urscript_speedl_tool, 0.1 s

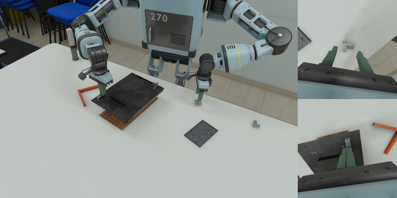R -204 682 799, 0 100 0, -79 0 61, 0. L 290 764 884, 0 100 0, 5 0 100, 56. Base. Camera 826, 2 67 74, 100 -3 0

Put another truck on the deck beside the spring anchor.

speedl(in_tool([0.007, 0.007, 0.021, 0.00, 0.00, 0.00]), a=5) # right
rq_move(255) # right
speedl(in_tool([0.000, 0.000, 0.000, 0.00, 0.00, 0.00]), a=5) # left
rq_move(126) # left
set_base([0.000, 0.000, 0.00])
